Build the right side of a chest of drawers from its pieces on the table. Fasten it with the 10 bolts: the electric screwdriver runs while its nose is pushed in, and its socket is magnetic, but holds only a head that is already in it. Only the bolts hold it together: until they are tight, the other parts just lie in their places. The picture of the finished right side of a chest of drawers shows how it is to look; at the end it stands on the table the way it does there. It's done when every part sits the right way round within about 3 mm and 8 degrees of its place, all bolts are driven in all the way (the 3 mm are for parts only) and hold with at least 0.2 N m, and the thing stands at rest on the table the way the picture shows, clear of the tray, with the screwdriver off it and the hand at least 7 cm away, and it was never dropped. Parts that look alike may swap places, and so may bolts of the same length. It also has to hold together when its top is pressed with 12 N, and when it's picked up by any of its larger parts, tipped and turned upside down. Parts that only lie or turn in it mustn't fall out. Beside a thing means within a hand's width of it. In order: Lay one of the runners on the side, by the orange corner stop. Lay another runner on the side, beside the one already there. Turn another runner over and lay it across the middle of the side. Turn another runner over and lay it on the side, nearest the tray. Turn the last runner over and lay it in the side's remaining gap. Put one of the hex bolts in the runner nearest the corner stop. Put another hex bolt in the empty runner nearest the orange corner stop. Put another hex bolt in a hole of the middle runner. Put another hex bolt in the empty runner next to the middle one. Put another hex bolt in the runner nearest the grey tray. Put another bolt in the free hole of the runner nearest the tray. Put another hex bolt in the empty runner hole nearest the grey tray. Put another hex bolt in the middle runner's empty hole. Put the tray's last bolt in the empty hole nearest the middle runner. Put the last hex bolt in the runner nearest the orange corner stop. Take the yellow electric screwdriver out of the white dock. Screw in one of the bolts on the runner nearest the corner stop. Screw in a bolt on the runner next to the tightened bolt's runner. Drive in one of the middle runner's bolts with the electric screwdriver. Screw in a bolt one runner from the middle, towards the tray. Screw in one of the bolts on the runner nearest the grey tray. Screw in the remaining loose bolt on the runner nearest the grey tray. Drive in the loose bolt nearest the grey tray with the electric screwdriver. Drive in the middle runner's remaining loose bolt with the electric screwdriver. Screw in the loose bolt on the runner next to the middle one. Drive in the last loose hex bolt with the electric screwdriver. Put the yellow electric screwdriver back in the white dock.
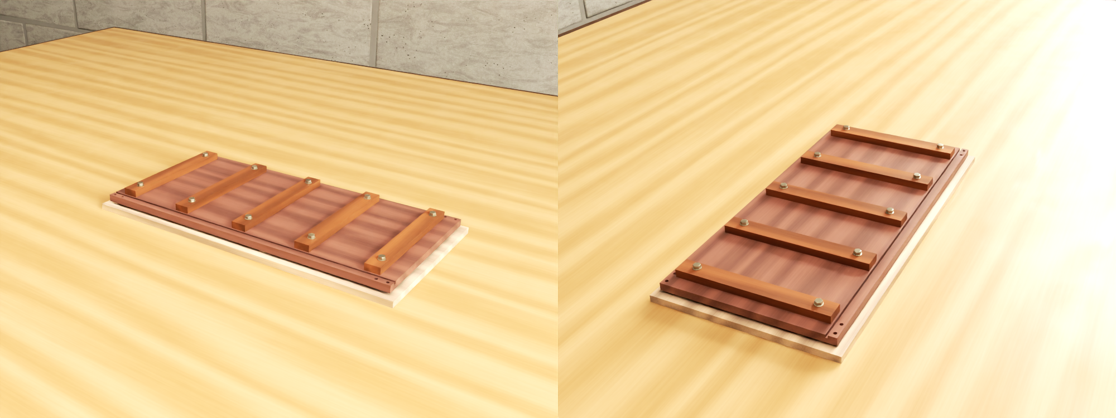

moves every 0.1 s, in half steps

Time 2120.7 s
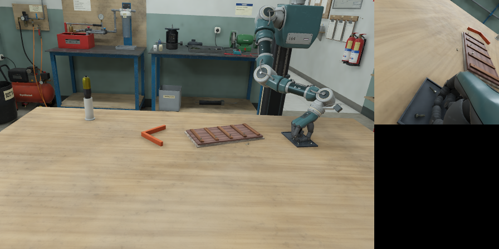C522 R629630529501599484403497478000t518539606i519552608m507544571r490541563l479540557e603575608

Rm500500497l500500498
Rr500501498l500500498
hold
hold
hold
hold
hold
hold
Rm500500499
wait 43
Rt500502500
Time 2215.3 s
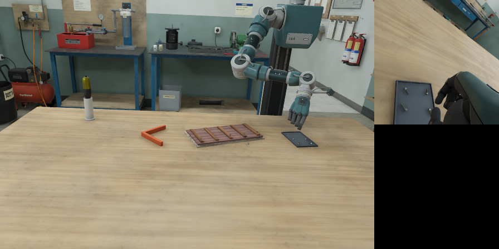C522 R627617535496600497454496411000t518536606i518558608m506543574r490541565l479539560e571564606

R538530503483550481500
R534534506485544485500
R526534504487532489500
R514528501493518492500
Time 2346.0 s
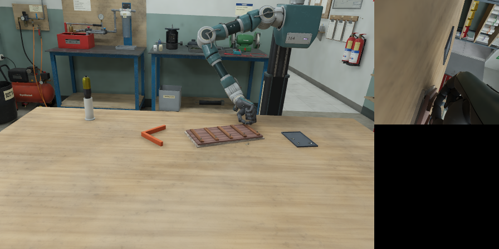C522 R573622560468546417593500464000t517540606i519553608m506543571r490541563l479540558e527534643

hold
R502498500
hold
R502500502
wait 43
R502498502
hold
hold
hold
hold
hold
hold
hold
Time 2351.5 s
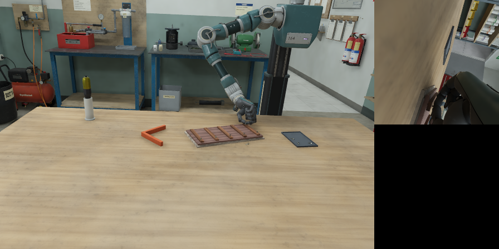C522 R573622559468546417593500464000t517540606i519553608m506543571r490541563l479540558e527534643

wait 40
R502496502
R502498502
R502500502
R502502502
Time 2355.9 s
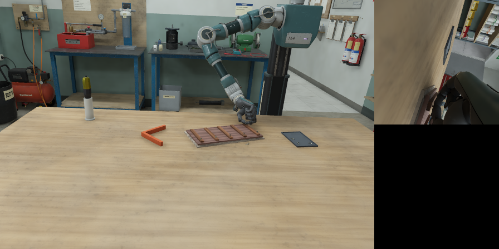C522 R573622560468546417593500464000t517540606i519553608m506543571r490541563l479540558e527534643

hold
hold
Ri500499499
hold
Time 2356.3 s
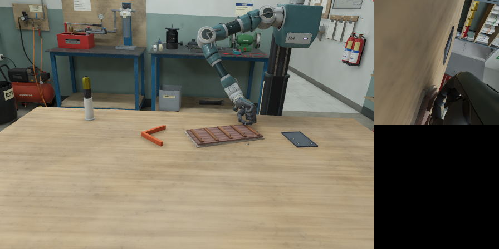C522 R573622560468546417593500464000t517540606i519552608m506543571r490541563l479540558e527534643

hold
hold
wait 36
Rt501501500
hold
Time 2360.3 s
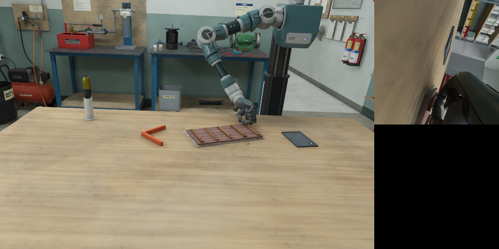C522 R573622560468546417593500464000t517540606i519552608m506543571r490541563l479540558e527534643

hold
hold
hold
hold
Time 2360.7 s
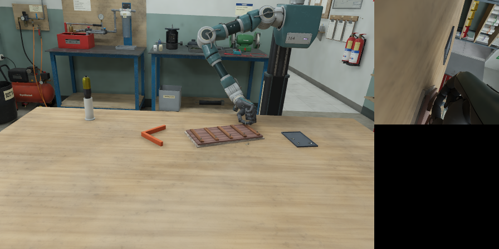C522 R573622560468546417593500464000t518540607i519552608m506543571r490541563l479540558e527534643

hold
hold
hold
hold
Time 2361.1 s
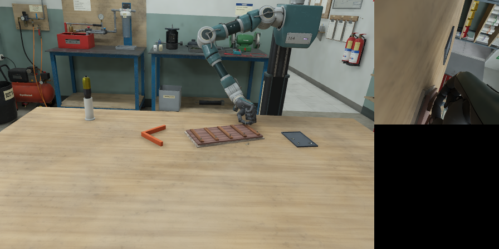C522 R573622560468546417593500464000t518540607i519552608m506543571r490541563l479540558e527534643

hold
hold
Rt499500499
hold
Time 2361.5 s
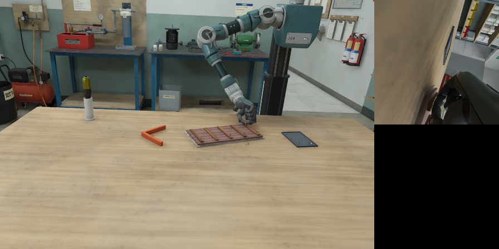C522 R573622560468546417593500464000t518540606i519552608m506543571r490541563l479540558e527534643

hold
Rt500501500
hold
hold
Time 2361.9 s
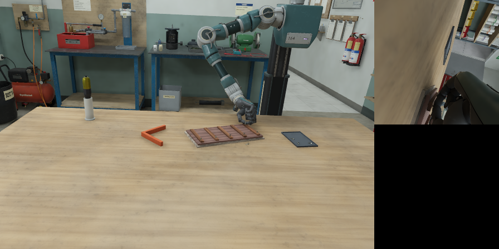C522 R573622560468546417593500464000t517540606i519552608m506543571r490541563l479540558e527534643

hold
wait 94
R502496502
R502492502
R502490502
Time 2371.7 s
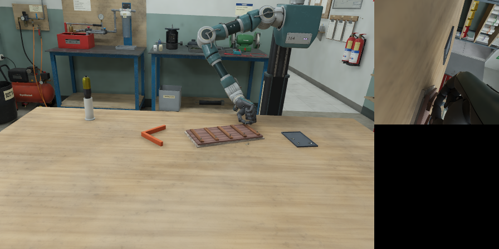C522 R573622560468546417593500464000t517540606i519552608m506543571r490541563l479540558e527534644

R502488502
R502490502
hold
hold
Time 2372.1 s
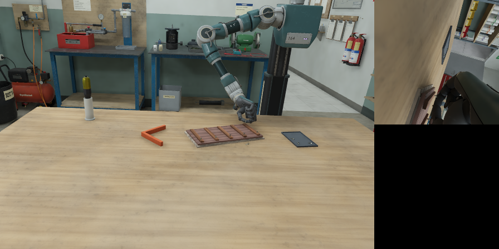C522 R573620560468546417593500464000t517540606i519552608m506543571r490541563l479540558e526533644

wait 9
R502496502
R502494502
R504486502504500498500
R510470503510504495500
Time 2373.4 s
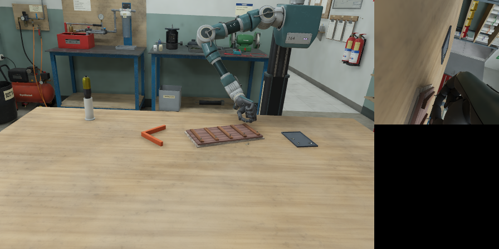C522 R573619560468547418593500464000t517540606i519552608m506543571r490541563l479540558e526532644

R520458505521508491500
R531458508533514484500
R539468507543518477500e493462486
R541480509548520473500
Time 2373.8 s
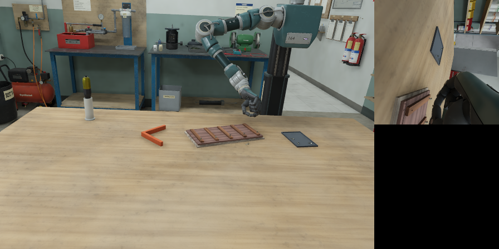C522 R578613561468566432590499456000t517540606i519552608m506543571r490541563l479540558e524526644

R541490509548520471500
R541498511546520469500
R541502511546522467500
R539508509544522463500
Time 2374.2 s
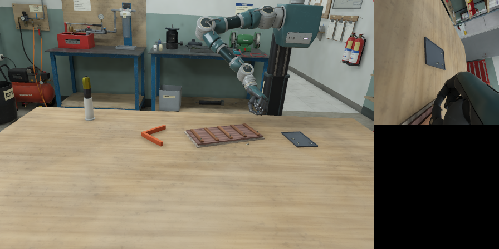C522 R586613564476589461582497443000t517540606i519552608m506543571r490541563l479540558e525522638

R537516510541522461500
R535524510541522461500
R535532510539522461500
R535542510536522462500
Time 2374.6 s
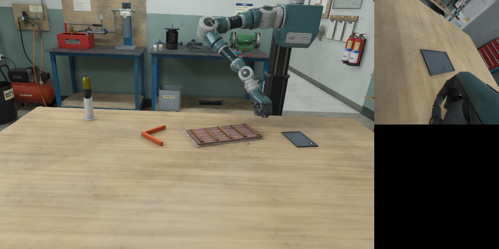C522 R593618567499600491572495431000t517540606i519552608m506543571r490541563l479540558e527521630

R529550510528518466500
R520548507518512477500
R512536505509506489500
R508518503
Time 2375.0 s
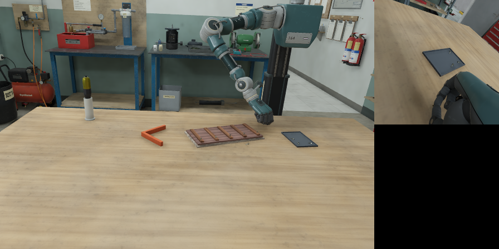C522 R598626568515599504564494424000t517540606i519552608m506543571r490541563l479540558e531523622

hold
hold
R502500504
hold
R502502504
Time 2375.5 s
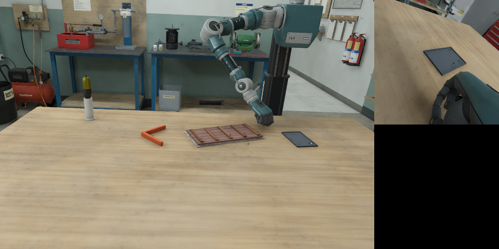C522 R598628568516599505564494423000t517540606i519552608m506543571r490541563l479540558e531524622

R502504502
R502508502
R504508502
R504508502
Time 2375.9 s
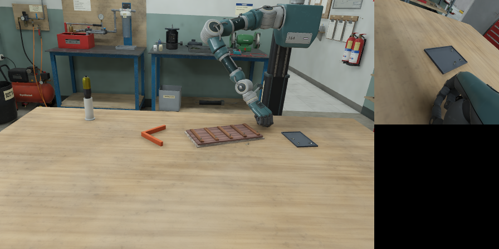C522 R598629568516599505564494423000t517540606i519552608m506543571r490541563l479540558e532525622

R504506502
R502508502
R502510502
R502498504
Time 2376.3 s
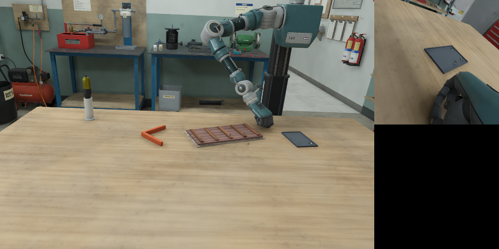C522 R599630568516599505564494423000t518540606i519553607m506543571r490541563l479540558e532526621

R502498504i500499500
Rt500499500i500501500
Rt500498500i500502500
Rt500497500i500503500
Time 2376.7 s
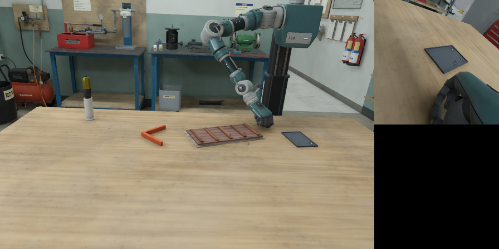C522 R598630568515599505564494423000t518539606i519554608m506543571r490541563l479540558e532526622

Rt500496500i499504500
Rt500498500m500500501r500500501l500500501
hold
Ri500501500
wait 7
Rm500500501r500500501
hold
Rm500500501l500500501
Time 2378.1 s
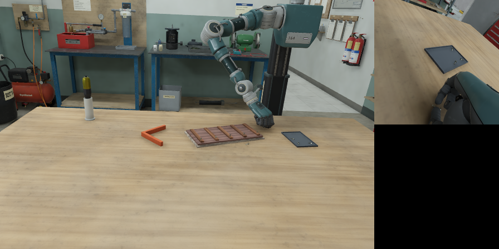C522 R598630568515599505564494423000t518536606i519558608m506543573r490541565l479540559e532526622

hold
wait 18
R500494502
R496484498
R492476495m500500501
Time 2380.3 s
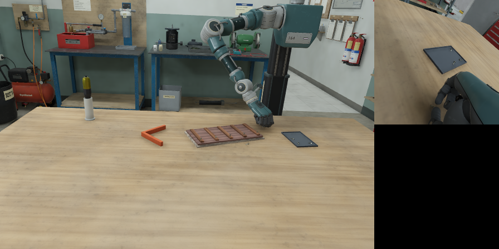C522 R598628568516599505564494423000t518536606i519558608m506543573r490541565l479540559e532524621

R489476493r500500501
R492484495
R496492496502502500500
hold
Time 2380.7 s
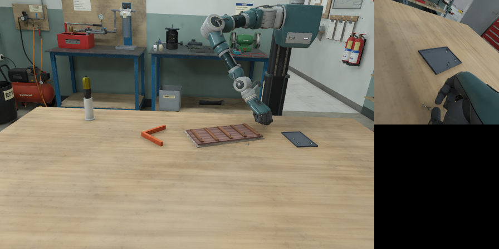C522 R595626566516599506563494423000t518536606i519558608m506543574r490541566l479540559e532519619

R504500502500500500500
R504500504
hold
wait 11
R506500504
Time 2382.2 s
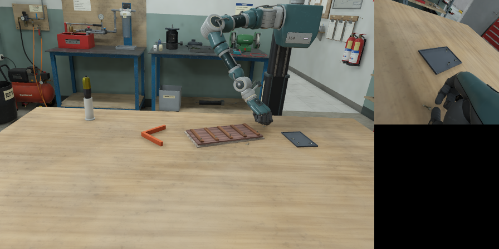C522 R596626566516599505564494423000t518536606i519558608m506543574r490541566l479540559e532519618

R508504505500502500500
R511506507500504500500
R511506507500506500500
R511506507
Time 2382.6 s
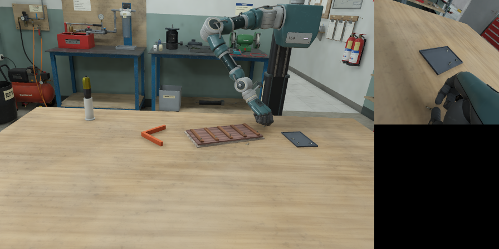C522 R597627567516599505562494422000t518536606i519558608m506543574r490541566l479540559e531523622

R511506507500504500500
R508508505500504500500
R506510506
R504510504498502500500
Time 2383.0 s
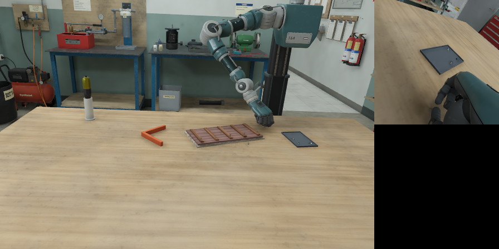C522 R598629568516599505560494420000t518536606i519558608m506543574r490541566l479540559e531527625

R504510502
R502510504
R502508502
R504506502
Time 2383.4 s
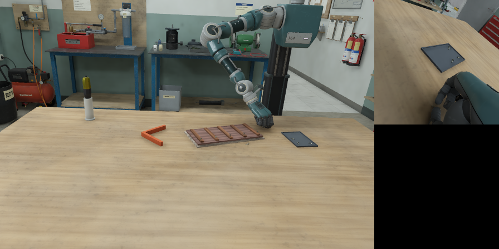C522 R598630568516599504560494420000t518536606i519558608m506543574r490541566l479540559e531529626

R502498502
Rt500499501
hold
hold
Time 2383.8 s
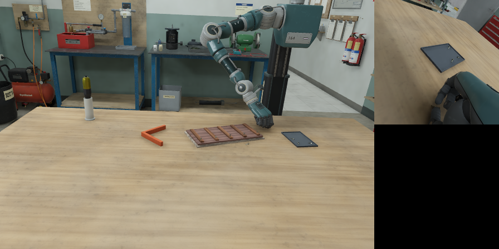C522 R598630568516599504560494420000t518536606i519558608m506543574r490541566l479540559e531529626

hold
hold
hold
R504500502
Rt500504500i500496500
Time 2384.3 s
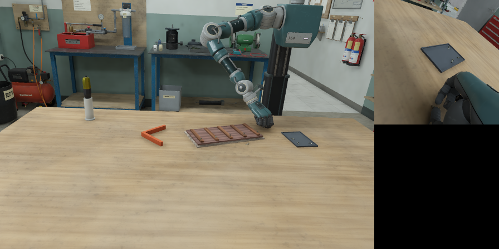C522 R598630568516599504560494420000t518536606i519558608m506543574r490541566l479540559e531529626

Ri501495500
hold
Rt500503500i501496500
Rt500503500i500497500
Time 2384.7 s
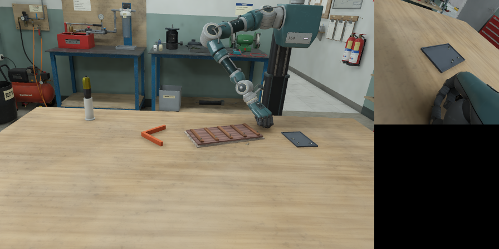C522 R598630568516599504560494420000t518540606i519553608m506543574r490541566l479540559e531529626

Rt500499500i500499500
Rt500501498i500498498m500500498r500500498l500500499
Rm500500497r500500497l500500497
Rt500503499i500497499m500500497
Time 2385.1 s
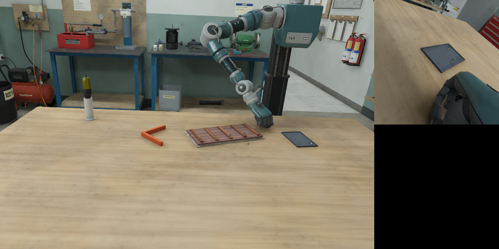C522 R598630568516599504560494420000t517539606i519552608m506543572r490541564l479540558e531529625

Rm500500497r500500497
Rm500500497l500500498
Rr500501498
hold
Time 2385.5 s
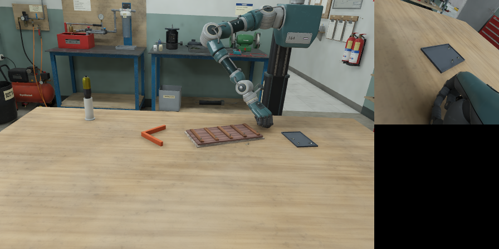C522 R598630568516599504560494420000t517539607i519552608m506544568r490542561l479540555e531529626

Rm500501499
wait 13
R502502502
hold
hold
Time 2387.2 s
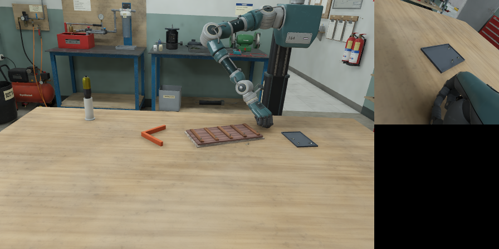C522 R598630568516599504560494420000t517539607i519552608m506544568r490542561l479540555e531529625

hold
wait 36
R502500504
R502498504t500502499i500498499m500500501
R502490502498500502500l500500501
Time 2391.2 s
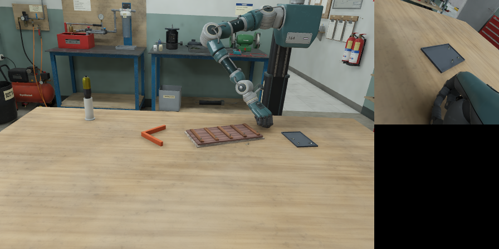C522 R598630568516599504560494420000t517539607i519552608m506544568r490542561l479540555e531529626

R498470500496498506500m500499502r500499501
R494450498491492515500i500499499
R482438495480484527500m500500502r500499502l500500501
R476440494470478536500
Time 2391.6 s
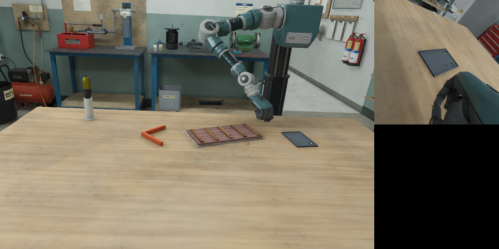C522 R595620566503600495566494425000t517540606i519552608m506543570r490540562l479540556e528526630

R470450494465478540500
R470462494463476541500l500500501
R468474494461476541500t500501500m500500501
R466482494459476539500
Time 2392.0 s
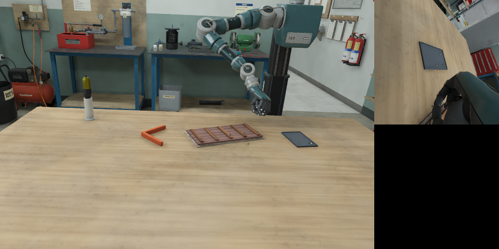C522 R587613564479592468579497439000t517540606i519552608m506544571r490540563l479540557e525524637

R466488494456478535500
R466494494456478533500
R466500496454478531500
R464508496454478531500
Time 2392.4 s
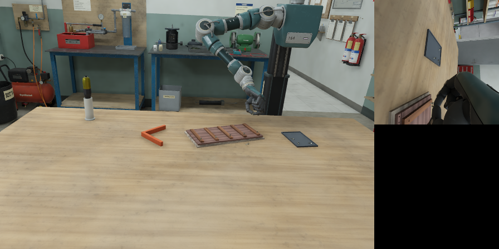C522 R579611561468572438588498452000t517540607i519552608m506544571r490540563l479540557e524525644

R466520498454478527500
R470530496457480523500
R480538497467484516500
R490538497479490509500
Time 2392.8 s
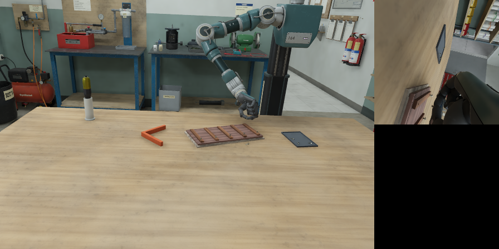C522 R574617560468549419593500463000t517540607i519552608m506544571r490540563l479540557e525531647

R498524500r500500501
hold
hold
hold
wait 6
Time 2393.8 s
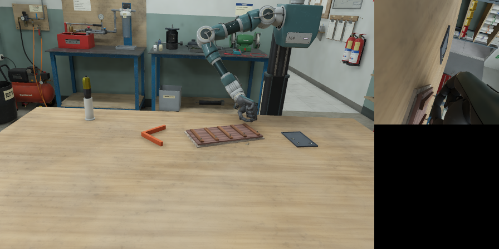C522 R573619559468546417593500464000t517540607i519552608m506544571r490540564l479540557e526534647

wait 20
Rt501501499
hold
hold
hold
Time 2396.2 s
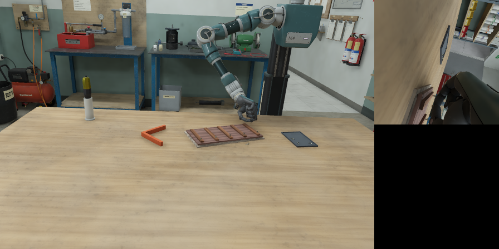C522 R573619559468546417593500464000t518540606i519552608m506544571r490540564l479540557e526534647

hold
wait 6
Rt499500500
hold
hold
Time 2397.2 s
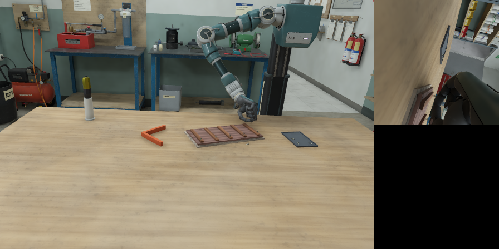C522 R573619559468546417593500464000t517540606i519552608m506544571r490540564l479540557e526534647

Rt500501500
hold
hold
hold
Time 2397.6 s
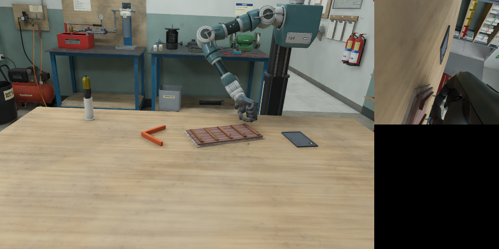C522 R573619559468546417593500464000t517540607i519552608m506544571r490540564l479540557e526534647

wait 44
R502502502
R500506502
R500508504
R500508502
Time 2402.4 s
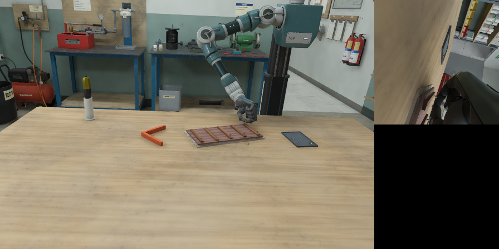C522 R573620560468546417593500464000t517540607i519552608m506544571r490540564l479540557e527535647

R500508502
R500506502
R500504502
hold
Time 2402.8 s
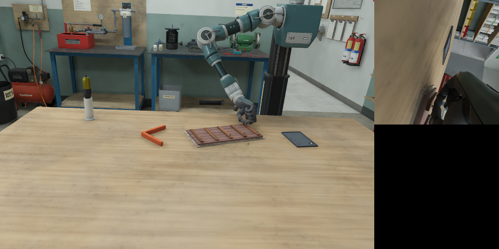C522 R573622560468546417593500464000t517540607i519552608m506544571r490540564l479540557e527536647

hold
R502498502
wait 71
R502500502
hold
hold
hold
hold
hold
hold
hold
hold
hold
hold
hold
hold
hold
hold
hold
hold
hold
hold
hold
hold
hold
hold
hold
hold
hold
hold
hold
hold
hold
hold
hold
hold
hold
hold
hold
hold
hold
hold
hold
hold
hold
hold
hold
hold
hold
Rt500501499
hold
hold
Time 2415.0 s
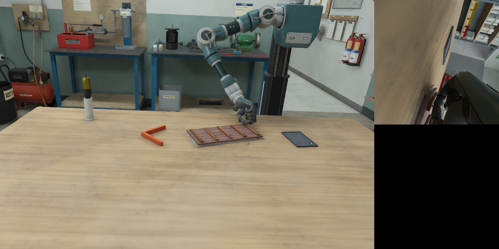C522 R573622560468546417593500464000t517540606i519552608m506544571r490540564l479540557e527536647

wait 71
R502496502
hold
R504498502
hold
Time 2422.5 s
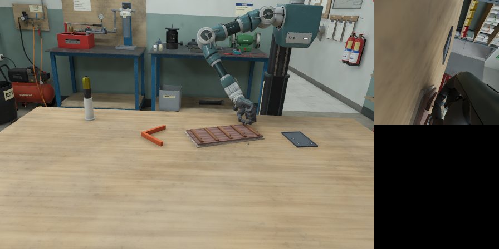C522 R573622560468546417593500464000t517540606i519552608m506544571r490540564l479540557e527536647

hold
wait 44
R500500500
hold
hold
